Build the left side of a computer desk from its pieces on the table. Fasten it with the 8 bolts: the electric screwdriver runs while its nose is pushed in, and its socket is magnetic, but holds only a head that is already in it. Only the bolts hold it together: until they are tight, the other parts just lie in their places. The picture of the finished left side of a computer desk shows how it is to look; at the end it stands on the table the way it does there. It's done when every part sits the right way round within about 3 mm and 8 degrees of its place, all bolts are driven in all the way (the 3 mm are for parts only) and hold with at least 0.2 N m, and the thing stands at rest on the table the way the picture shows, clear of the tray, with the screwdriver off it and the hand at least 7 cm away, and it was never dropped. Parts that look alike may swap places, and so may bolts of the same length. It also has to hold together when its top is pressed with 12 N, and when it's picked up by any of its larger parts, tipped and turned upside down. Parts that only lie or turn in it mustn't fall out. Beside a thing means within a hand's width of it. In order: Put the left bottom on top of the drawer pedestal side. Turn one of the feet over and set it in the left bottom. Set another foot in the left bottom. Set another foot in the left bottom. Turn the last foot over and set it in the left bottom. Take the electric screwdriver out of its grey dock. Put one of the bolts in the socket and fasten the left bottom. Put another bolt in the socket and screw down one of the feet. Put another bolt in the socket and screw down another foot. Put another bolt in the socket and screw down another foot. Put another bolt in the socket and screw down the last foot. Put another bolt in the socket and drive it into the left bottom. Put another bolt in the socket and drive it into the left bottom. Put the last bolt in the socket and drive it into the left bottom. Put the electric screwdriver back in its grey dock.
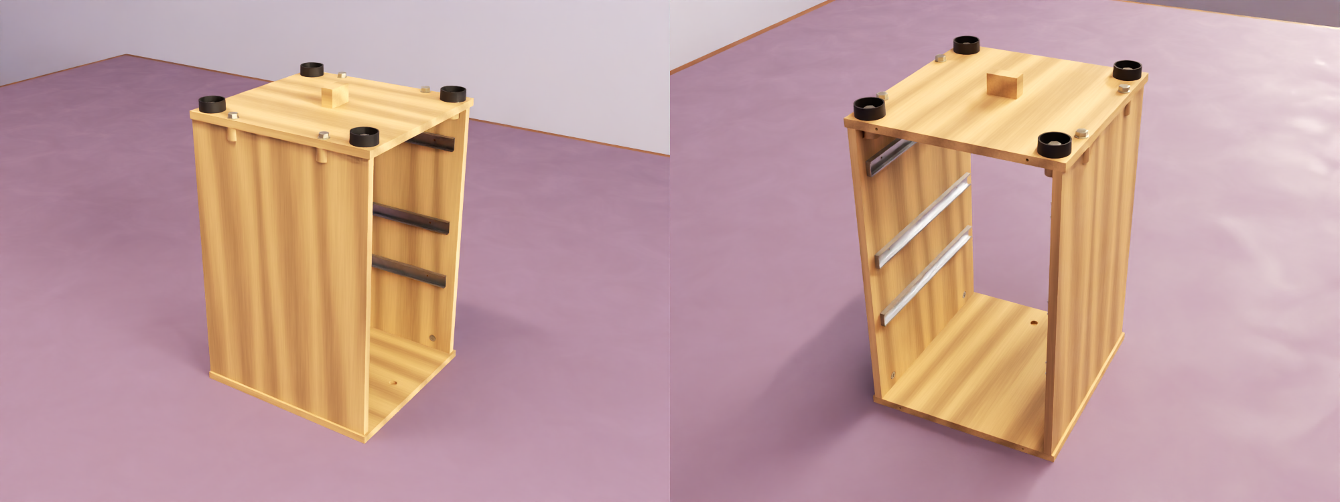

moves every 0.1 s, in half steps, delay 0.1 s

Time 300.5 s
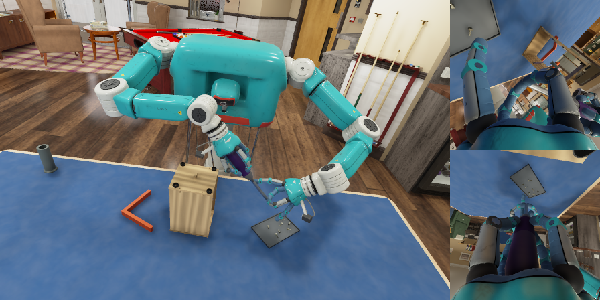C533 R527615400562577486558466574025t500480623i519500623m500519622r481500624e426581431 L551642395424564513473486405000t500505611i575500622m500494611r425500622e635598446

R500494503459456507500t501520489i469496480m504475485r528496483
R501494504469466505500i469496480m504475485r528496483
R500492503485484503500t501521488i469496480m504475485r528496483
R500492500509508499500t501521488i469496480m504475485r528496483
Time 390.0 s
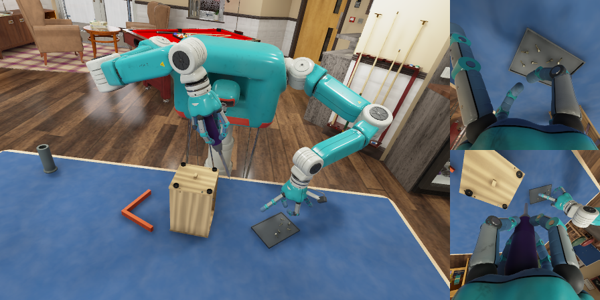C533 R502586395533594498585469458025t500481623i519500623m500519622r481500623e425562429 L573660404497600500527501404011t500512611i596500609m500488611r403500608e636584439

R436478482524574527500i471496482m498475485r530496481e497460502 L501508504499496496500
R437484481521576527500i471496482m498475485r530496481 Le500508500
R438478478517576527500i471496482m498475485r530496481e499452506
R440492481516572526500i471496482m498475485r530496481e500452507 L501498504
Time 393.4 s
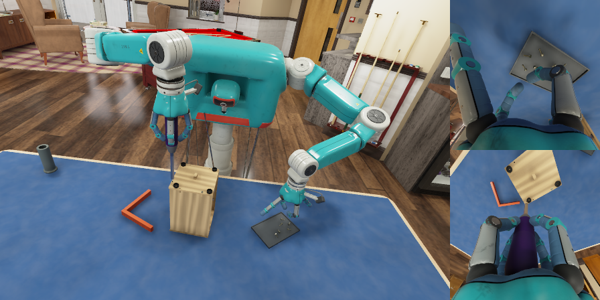C533 R477585386500600506512506401025t500481622i519500623m500519622r481500623e424545431 L574662404500600500530500405011t500512611i596500609m500488611r403500608e634586438

Ri471496482m498475485r530496481
R504496502i471496482m498475485r530496481
R510498503i471496482m498475485r530496481
R512500504i471496482m498475485r530496481
R512504504i471496482m498475485r530496481
R507506503i471496482m498475485r530496481
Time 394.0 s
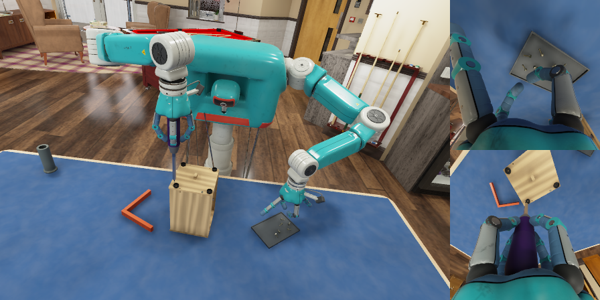C533 R479585387500600506512506401025t500481622i519500623m500519622r481500623e426546431 L574662404500600500530500405011t500512611i596500609m500488611r403500608e634586438

R501508504i471496482m498475485r530496481
R495504503i471496482m498475485r530496481
R492500503i471496482m497475485r530496481
R491498501i472496482m497475485r530496481
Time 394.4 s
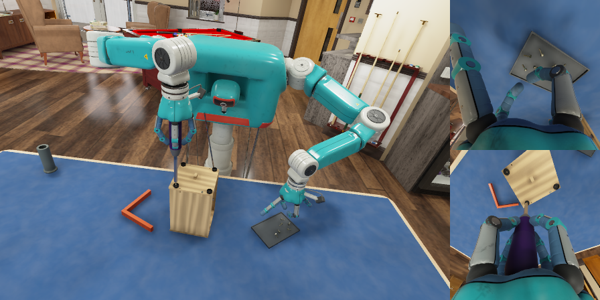C533 R478587387500600506512506401025t500481622i519500623m500519622r481500623e425547431 L574662404500600500530500405011t500512611i596500609m500488611r403500608e634586438

R490496503i472496482m497475485r530496481
R490494503i472496482m497475485r530496481
R491494504i472496482m497475485r530496481
Ri472496482m497475485r530496481
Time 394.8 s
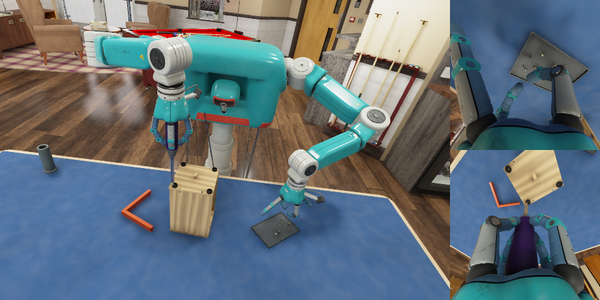C533 R476588387500600506512506401025t500481622i519500623m500519622r481500623e423547431 L574662404500600500530500405011t500512611i596500609m500488611r403500608e634586438

R498494504i472496482m497475485r530496481
R501494502i472496482m497475485r530496481
R504492502i472496482m497475485r530496481
R507488503i472496482m497475485r530496481
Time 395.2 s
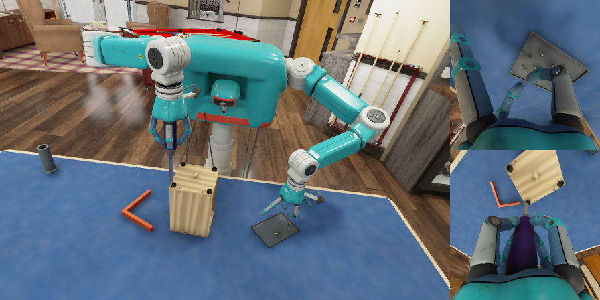C533 R476588387500600506512506401025t500481622i519500623m500519622r481500623e423547431 L574662404500600500530500405011t500512611i596500609m500488611r403500608e634586438

R507482503i472496482m497475485r530496481
R504482502i472496482m497475485r530496481
R501486502i472496482m497475485r530496481
R500490503i472496482m497475485r530496481
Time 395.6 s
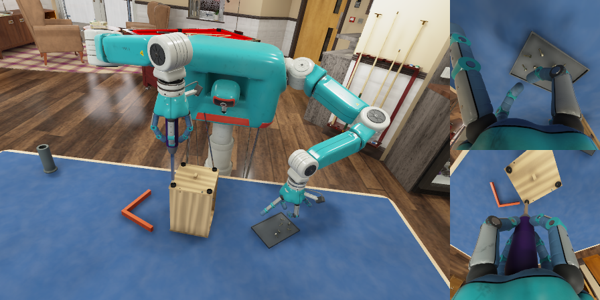C533 R477585387500600506512506401025t500481622i519500623m500519622r481500623e424546431 L574662404500600500530500405011t500512611i596500609m500488611r403500608e634586438

Ri472496482m497475485r530496481
Ri472496482m497475485r530496481
Ri472496482m497475485r530496481
Ri472496482m497475485r530496481
Ri472496482m497475485r530496481
Ri472496482m497475485r530496481
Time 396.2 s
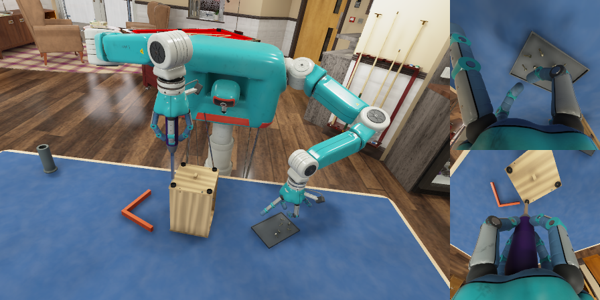C533 R477585387500600506512506401025t500481622i519500623m500519622r481500623e424545431 L574662404500600500530500405011t500512611i596500609m500488611r403500608e634586438

Ri472496482m497475485r530496481
Ri472496482m497475485r530496481
Ri472496482m497475485r530496481
Ri472496482m497475485r530496481
Ri472496483m497475486r530496482
Ri472496483m497475486r530496482
Ri472496482m497475485r530496481
Ri472496482m497475485r531496480
Ri472496483m497475486r531496481
Ri472496483m497475485r530496481
Ri472496483m497475485r530496481
Ri472496483m497475485r530496481
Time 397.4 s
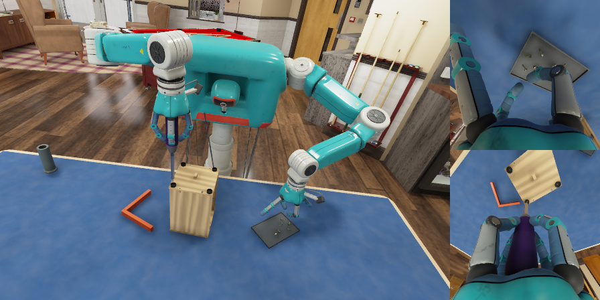C533 R477585387500600506512506401025t500481622i519500623m500519622r481500623e424545431 L574662404500600500530500405011t500512611i596500609m500488611r403500608e634586438

Ri472496483m497475485r530496481
Ri472496483m497475485r530496481
Ri472496483m497475485r530496481
Ri472496483m497475485r530496481
Ri472496483m497475485r530496481
Ri472496483m497475485r530496481
Ri472496483m497475485r530496481
Ri472496483m497475485r530496481
Ri472496483m497475485r530496481
Ri472496483m497475485r530496481
Ri472496483m497475485r530496481
Ri472496483m497475485r530496481
Ri472496483m497475485r530496481
Ri472496483m497475485r530496481
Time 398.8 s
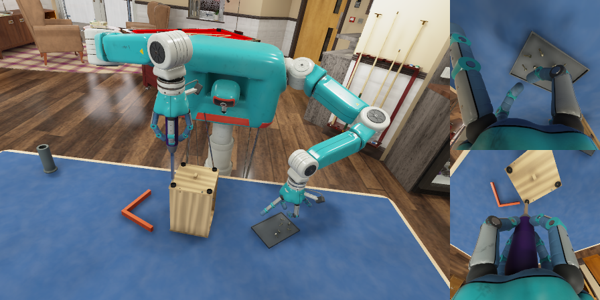C533 R477585387500600506512506401025t500481622i519500623m500519622r481500623e424545431 L574662404500600500530500405011t500512611i596500609m500488611r403500608e634586438

Ri472496483m497475485r530496481
Ri472496483m497475485r530496481
Rt499520489i472496483m497475485r530496481
Rt499520489i472496483m497475485r530496481
Rt499520489i472496483m497475485r530496481
Rt499520489i472496483m497475485r530496481
Rt499520489i472496483m497475485r530496481
Rt499520489i472496483m497475485r530496481
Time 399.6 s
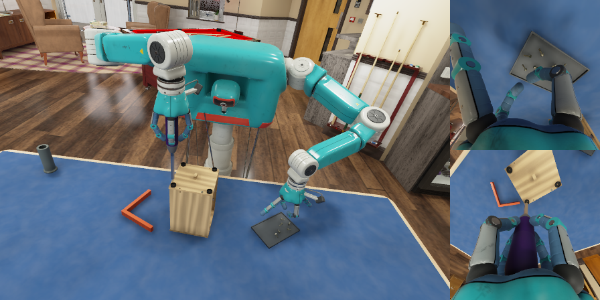C533 R477585387500600506512506401025t500481622i519500623m500519622r481500623e424545431 L574662404500600500530500405011t500512611i596500609m500488611r403500608e634586438

Rt499520489i472496483m497475485r530496481
Rt499520489i472496483m497475485r530496481
Rt499520489i472496483m497475485r530496481
Rt499520489i472496483m497475485r530496481
Rt499520489i472496483m497475485r530496481
Rt499520489i472496483m497475485r530496481
Rt499520489i472496483m497475485r530496481
Rt499520489i472496483m497475485r530496481
Rt499520489i472496483m497475485r530496481
Rt499520489i472496483m497475485r530496481
Rt499520489i472496483m497475485r530496481
Rt499520489i472496483m497475485r530496481
Rt499520489i472496483m497475485r530496481
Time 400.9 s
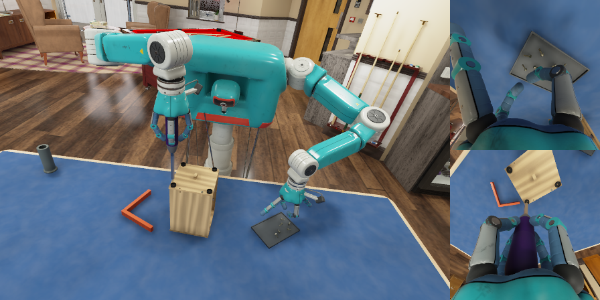C533 R477585387500600506512506401025t500481622i519500623m500519622r481500623e424545431 L574662404500600500530500405011t500512611i596500609m500488611r403500608e634586438

Rt499520489i472496483m496475485r530496481
Rt499520489i472496483m496475485r530496481
Rt499520489i472496483m496475485r530496481
Rt499520489i472496483m496475485r530496481
Rt499520489i472496483m496475485r530496481
Rt499520489i472496483m496475485r530496481
Rt499520489i472496483m496475485r531496481
Rt499520489i472496483m496475485r531496481
Rt499520489i472496483m496475485r530496481
Rt499520489i472496483m496475485r530496481
Rt499520489i472496483m496475485r530496481
Rt499520489i472496483m496475485r530496481
Rt499520489i472496483m496475485r530496481
Rt499520489i472496483m496475485r530496481
Rt499520489i472496483m496475485r530496481
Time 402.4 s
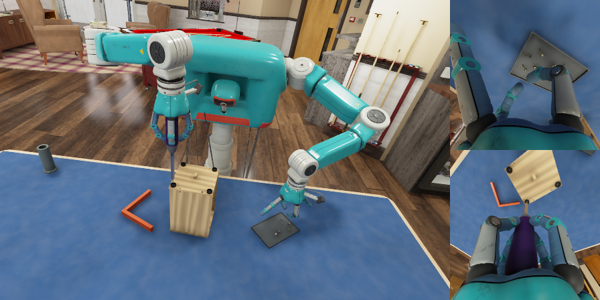C533 R477585387500600506512506401025t500481622i519500623m500519622r481500623e424545431 L574662404500600500530500405011t500512611i596500609m500488611r403500608e634586438

Rt499520489i472496483m496475485r530496481
Rt499520489i472496483m496475485r530496481
Rt499520489i472496483m496475485r530496481
R501500502t499520489i472496483m496475485r530496481
R501504502t499520489i472496483m496475485r530496481
R501506502t499520489i472496483m496475485r530496481
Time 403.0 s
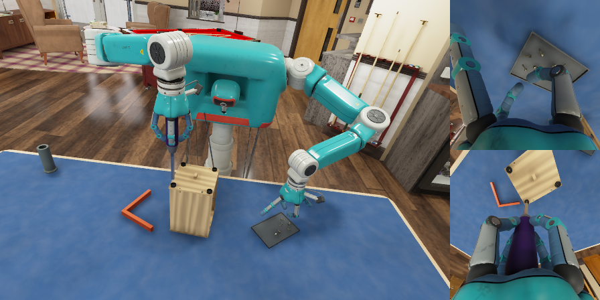C533 R477586387500600506512506401025t500481622i519500623m500519622r481500623e424546431 L574662404500600500530500405011t500512611i596500609m500488611r403500608e634586438

R501506502t499520489i472496483m496475485r530496481
R500508503t499520489i472496483m496475485r530496481
R500506503t499520489i472496483m496475485r530496481
R500504503t499520489i472496483m496475485r530496481
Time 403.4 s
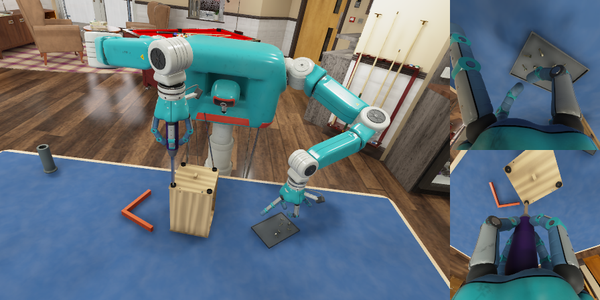C533 R477588387500600506512506401025t500481622i519500623m500519622r481500623e424547431 L574662404500600500530500405011t500512611i596500609m500488611r403500608e634586438

R500502503t499520489i472496483m496475485r530496481
R500502503t499520489i472496483m496475485r530496481
Rt499520489i472496483m496475485r530496481
R498502501t499520489i472496483m496475485r530496481
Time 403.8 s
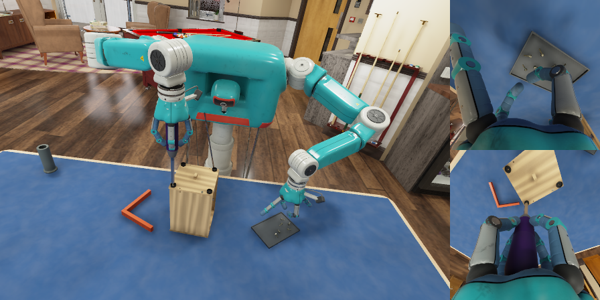C533 R477589387500600505512505401025t500481622i519500623m500519622r481500623e424548431 L574662404500600500530500405011t500512611i596500609m500488611r403500608e634586438

Rt499520489i472496483m496475485r530496481
Rt499520489i472496483m496475485r530496481
Rt499520489i473496483m496475485r530496481
Rt499520489i473496483m496475485r530496481
Rt499520489i473496483m496475485r530496481
Rt499520489i473496483m496475485r530496481
Rt499520489i473496483m496475485r530496481
R501502502t499520489i473496483m496475485r530496481
R501506502t499520489i473496484m496475485r530496481e500498500
R502508503t499520489i473496484m496475485r530496481
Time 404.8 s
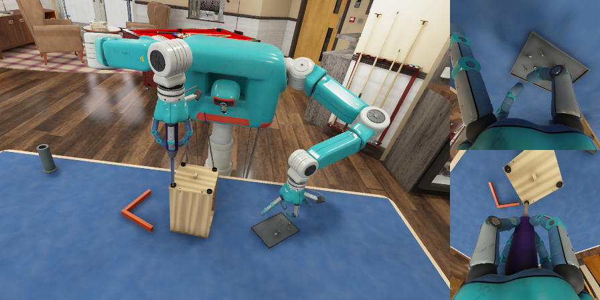C533 R477589387500600505512505401025t500481622i519500623m500519622r481500623e424547431 L574662404500600500530500405011t500512611i596500609m500488611r403500608e634586438

Rt499520490i473496484m496475486r530496481
R501504504t499520489i473496484m496475485r530496481
R500504503t499520489i473496484m496475485r530496481
R497504502t499519489i473496483m496475485r530496481
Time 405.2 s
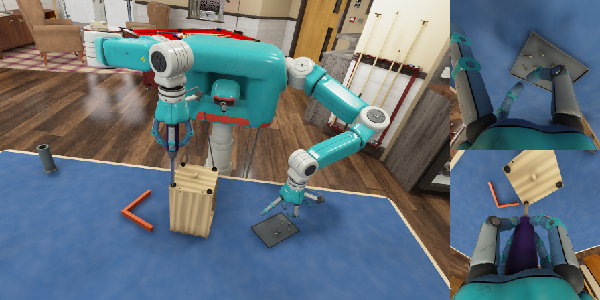C533 R477589387500600505512505401025t500481623i519500623m500519622r481500623e423547431 L574662404500600500530500405011t500512611i596500609m500488611r403500608e634586438

Rt499519490i473496484m496475486r530496482
R498504501t499519490i473496484m496475486r530496481
R500504497t499519490i473496484m496475486r530496481
Rt499519490i473496484m496475486r530496481
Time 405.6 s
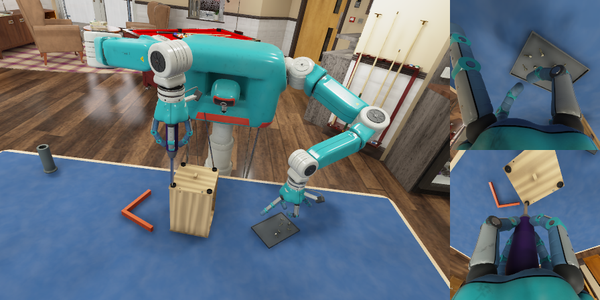C533 R477589387500600505512505401025t500481623i519500623m500519622r481500623e423547431 L574662404500600500530500405011t500512611i596500609m500488611r403500608e634586438

R502504499t499519490i473496484m496475485r530496481
R503504500t499519490i473496484m496475485r530496481
R502504503t499520489i473496484m496475485r530496481
Rt499520489i473496484m496475485r530496481
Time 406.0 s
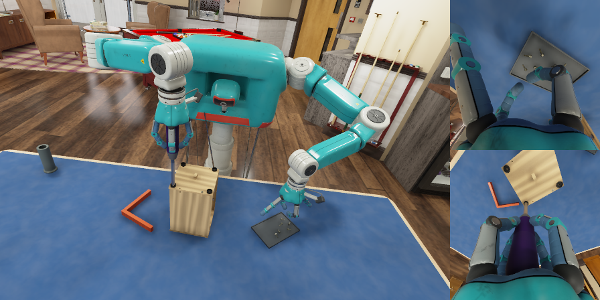C533 R477590386500600506512506401025t500481623i519500623m500519622r481500623e424548431 L574662404500600500530500405011t500512611i596500609m500488611r403500608e634586438

R496498505t499519489i473496483m496475485r530496481
Rt499520489i473496483m496475485r530496481
Rt499520489i473496484m496475485r530496481
Rt499520489i473496484m496475485r530496481
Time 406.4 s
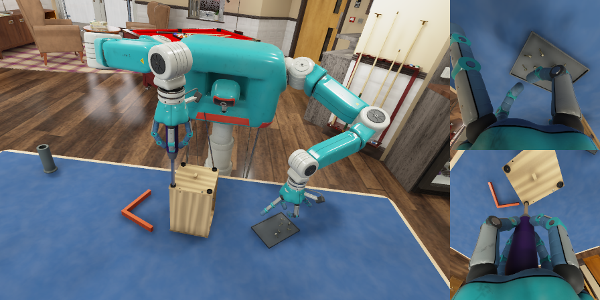C533 R477590387500600505512505401025t500481623i519500623m500519622r481500623e423548431 L574662404500600500530500405011t500512611i596500609m500488611r403500608e634586438

Rt499519490i473496484m496475485r530496481
Rt499519490i473496484m496475485r530496481
Rt499520489i473496484m496475485r530496481
Rt499520489i473496484m496475485r530497481
Rt499520489i473496484m496475485r530497481
Rt499519490i473496484m496475485r530497481
Rt499519490i473496484m496475485r530497481
Rt499520489i473496484m496475485r530497481
Rt499520489i473496484m496475485r530497481
Rt499520489i473496484m496475485r530497481
R498496501t499519490i473496484m496475485r530497481
Rt499519490i473496484m496475485r530497481
R500498503t499520489i473496484m496475485r530497481
R500502503t499520489i473496484m496475485r530497481
R500506503t499520489i473496484m496475485r530497481
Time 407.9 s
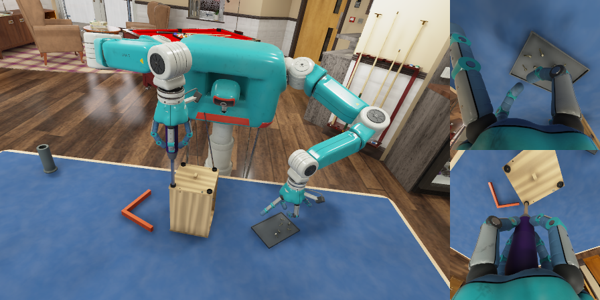C533 R477590387500600505512505401025t500481623i519500623m500519622r481500623e423548431 L574662404500600500530500405011t500512611i596500609m500488611r403500608e634586438

R500508503t499519490i473496484m496475485r530497481
R501506502t499519490i473496484m496475485r530497481
R502504503t499519489i473496484m496475485r530497481
R501504504t499520489i473496484m496475485r530497481
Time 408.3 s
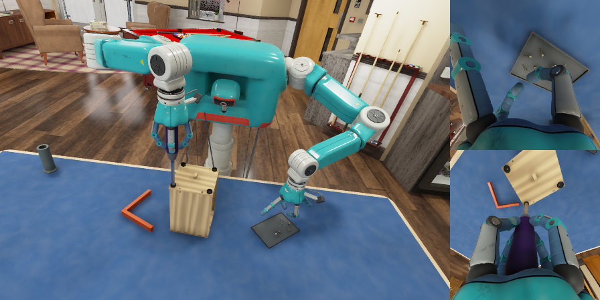C533 R477591387500600505512505401025t500481623i519500623m500519622r481500623e423548431 L574662404500600500530500405011t500512611i596500609m500488611r403500608e634586438

R498504504t499520489i473496484m496475485r530497481
R497504502t499519489i473496484m496475485r530497481
R497504500t499519490i473497484m496475485r530497481
R499504498t499520489i473497484m496475485r530497481
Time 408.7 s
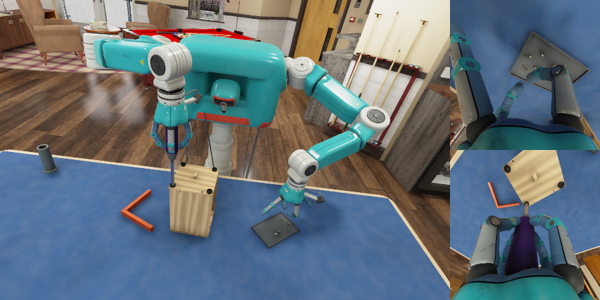C533 R477591387500600505512505401025t500481622i519500623m500519622r481500623e423548431 L574662404500600500530500405011t500512611i596500609m500488611r403500608e634586438

Rt499519490i473497484m496475485r530497481
R502504499t499519490i473497484m496475485r530497481
Rt499519490i473497484m496475485r530497481
R503504500t499519490i473497484m496475485r530497481
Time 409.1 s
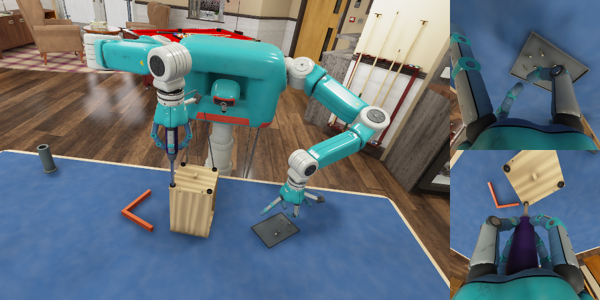C533 R477591386500600506512506401025t500481623i519500623m500519622r481500623e423548431 L574662404500600500530500405011t500512611i596500609m500488611r403500608e634586438

R502504503t499519490i473497484m495475485r530497481
R501506504t499519490i473497484m495475485r530497481
R498508501t499519490i473497484m495475485r530497481
R498510501t499520489i473497484m495475485r530497481
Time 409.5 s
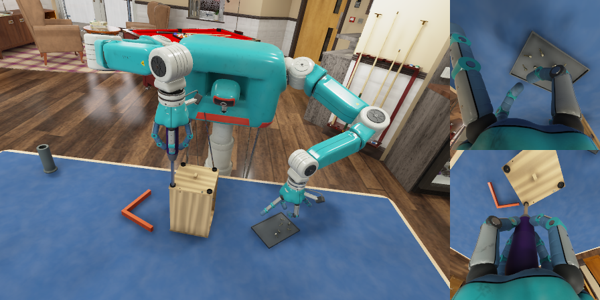C533 R477591387500600505512505401025t500481623i519500623m500519622r481500623e423548431 L574662404500600500530500405011t500512611i596500609m500488611r403500608e634586438

R498512501t499519490i473497484m495475485r530497481
R497512500502500499500t499519490i473497484m495475485r530497481
R493514497504500495500t499519490i473497484m495475485r530497481
R492514496505500494500t499519490i473497484m495475485r530497481
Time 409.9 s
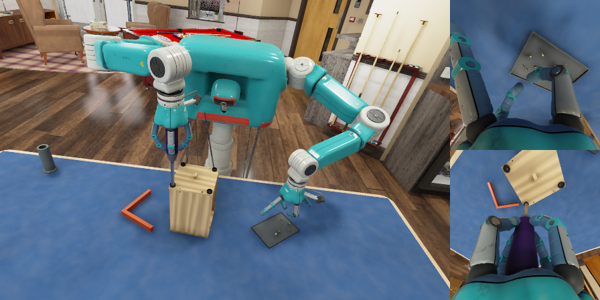C533 R477592387501600506512506401025t500481623i519500623m500519622r481500623e423549431 L574662404500600500530500405011t500512611i596500609m500488611r403500608e634586438

R492516496507500495500t499519490i473497484m495475485r530497481
R494516495507500495500t499519490i473497484m495475485r530497481
R492516496505500494500t499519490i473497484m495475485r530497481
R492516496505500494500t499519490i473497484m495475486r530497482
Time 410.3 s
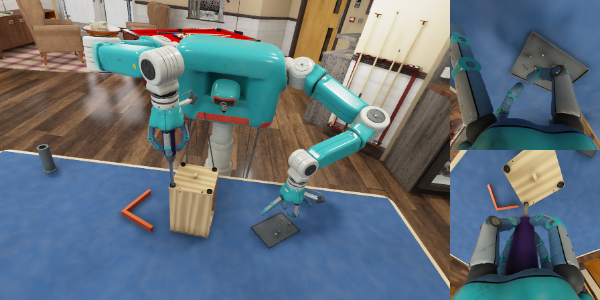C533 R475592385505599509513508401025t500481623i519500623m500519622r481500623e422550431 L574662404500600500530500405011t500512611i596500609m500488611r403500608e634586438

R492518496507500495500i471500482m500473485
hold
hold
Rm500473484
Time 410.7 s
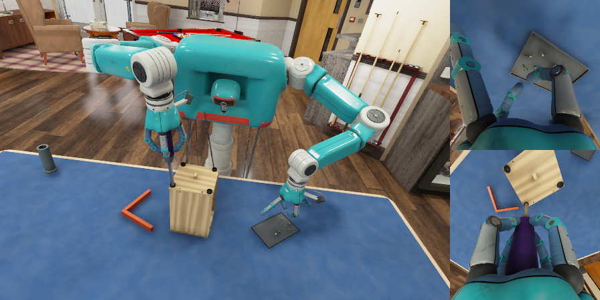C533 R474592385508599511513510401025t500481623i519500623m500519622r481500623e422551431 L574662404500600500530500405011t500512611i596500609m500488611r403500608e634586438

hold
R501516502
hold
hold
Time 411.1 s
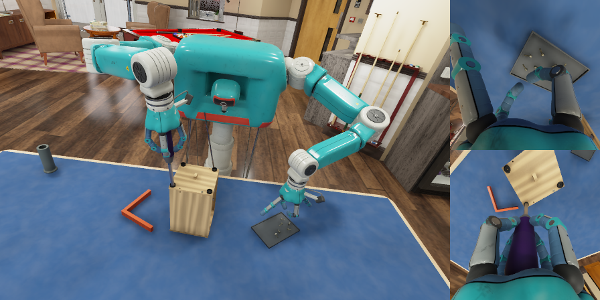C533 R474592385508599512513510401025t500481623i519500623m500519622r481500623e422551431 L574662404500600500530500405011t500512611i596500609m500488611r403500608e634586438

hold
hold
hold
hold
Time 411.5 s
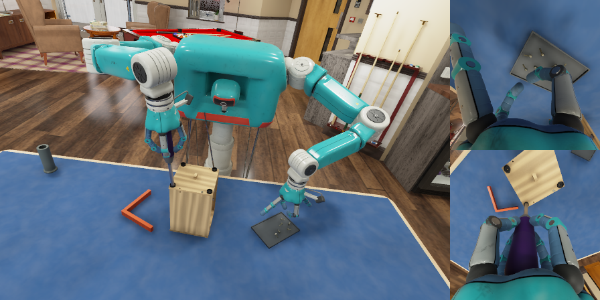C533 R474593385508599512513510401025t500481623i519500623m500519622r481500623e422551431 L574662404500600500530500405011t500512611i596500609m500488611r403500608e634586438

hold
hold
hold
hold
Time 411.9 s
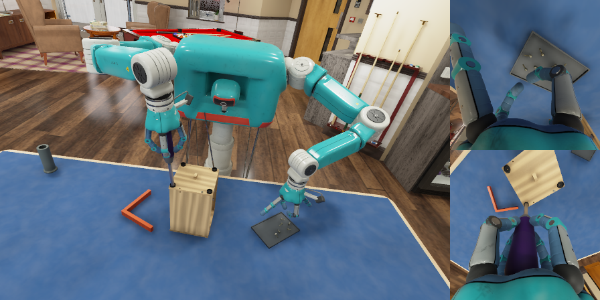C533 R474593385508599512513510401025t500481623i519500623m500519622r481500623e422551431 L574662404500600500530500405011t500512611i596500609m500488611r403500608e634586438

Rt500520489
hold
hold
hold
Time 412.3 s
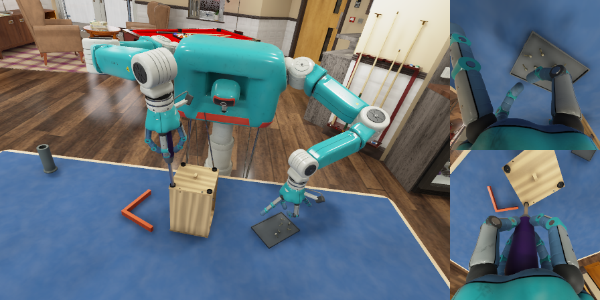C533 R474593385508599512513511401025t500481623i519500623m500519622r481500623e422551431 L574662404500600500530500405011t500512611i596500609m500488611r403500608e634586438

hold
hold
hold
hold
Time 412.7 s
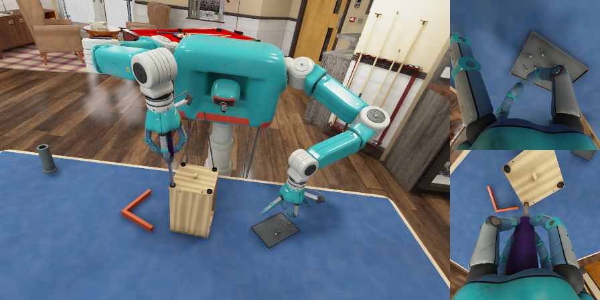C533 R474593385508599512513511401025t500481623i519500623m500519622r481500623e422551431 L574662404500600500530500405011t500512611i596500609m500488611r403500608e634586438

hold
hold
hold
hold
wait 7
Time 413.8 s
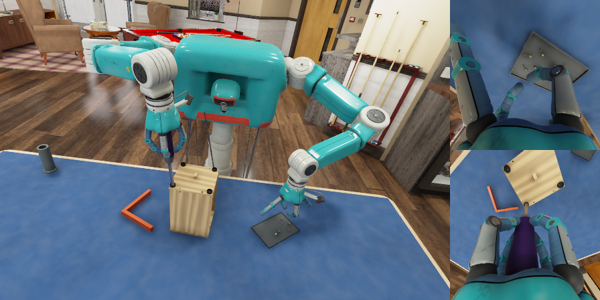C533 R474593385508599512513511401025t500481623i519500623m500519622r481500623e422551431 L574662404500600500530500405011t500512611i596500609m500488611r403500608e634586438

hold
hold
hold
hold
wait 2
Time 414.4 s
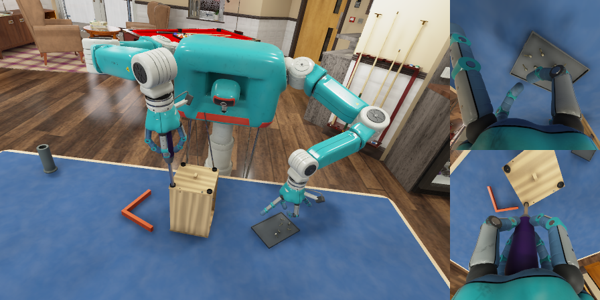C533 R474593385508599512513511401025t500481623i519500623m500519622r481500623e422551431 L574662404500600500530500405011t500512611i596500609m500488611r403500608e634586438

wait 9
R502512503
R502508503498500501500
R502504506497500502500
R497498507497500500500
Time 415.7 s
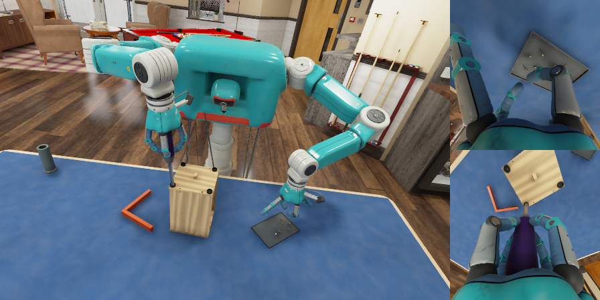C533 R474593385507599510513509401025t500481623i519500623m500519622r481500623e421551431 L574662404500600500530500405011t500512611i596500609m500488611r403500608e634586438

R488498504499500491500
R475500503499502481500
R464504501502502474500
R459508497502500469500
